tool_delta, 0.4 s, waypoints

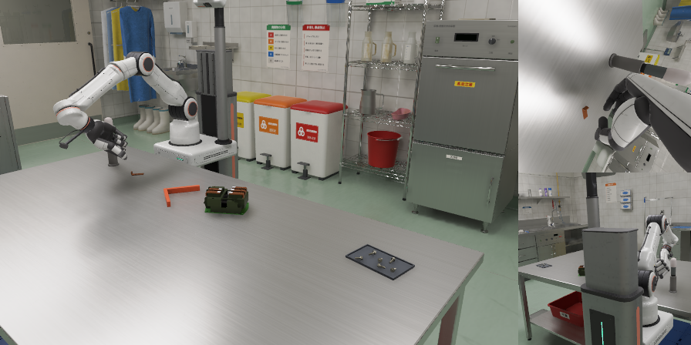R -542 526 1713, 82 58 -3, -22 35 91, 6, tips 25 47 155, 25 87 156, 8 62 105, -14 57 94, -30 55 85. Base. Camera 598, 0 33 95, 100 1 0

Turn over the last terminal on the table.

R520507545488516544499t500500500i500500500m500500500r500500500l500500499 B500500500
